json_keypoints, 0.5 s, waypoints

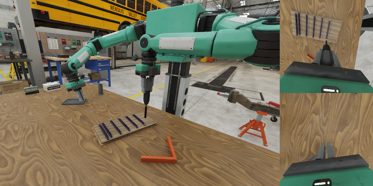R 538 -357 835, -14 28 -95, 92 38 -2, 8. L 418 72 974, 0 0 -100, -96 28 0, 30. Base. Camera 887 406 1155, -74 -59 -33, -64 77 4
{"right": {"points": [554.6, -390.4, 948.7, 525.0, -362.2, 835.0, 550.9, -351.5, 834.4]}, "left": {"points": [417.5, 72.1, 1093.8, 393.9, 79.4, 973.8, 441.8, 65.2, 973.9]}, "base": [0.0, 0.0, 0.000]}

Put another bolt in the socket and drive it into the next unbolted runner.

{"right": {"points": [527.3, -534.4, 953.8, 512.8, -535.4, 833.8, 540.2, -526.0, 833.9]}, "left": {"points": [417.3, 72.0, 1094.8, 398.6, 77.8, 974.7, 436.8, 66.5, 974.8]}, "base": [0.0, 0.1, 0.000]}
